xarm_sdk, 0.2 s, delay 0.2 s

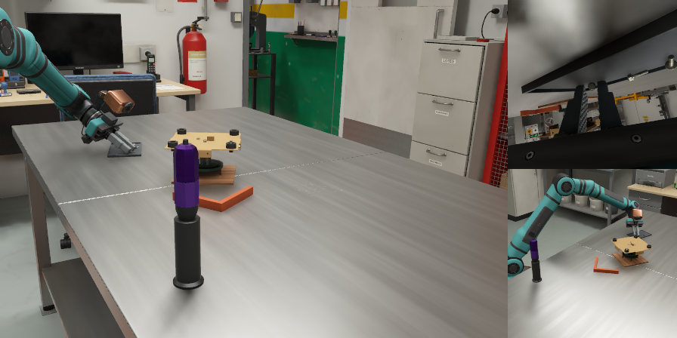R 610 629 18, 55 -60 -58, 74 67 0, 14. Base. Camera 198 -794 398, 49 82 -29, 86 -51 2
arm.set_servo_cartesian([609.5, 629.1, 18.1, 179.9, 54.8, 132.2])
arm.set_gripper_position(110)
base.move(0.0, 0.0, 0.0)

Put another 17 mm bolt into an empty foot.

arm.set_servo_cartesian([609.6, 629.0, 17.3, 180.1, 54.8, 131.8])
arm.set_gripper_position(2)
base.move(-0.1, -0.2, 0.0)
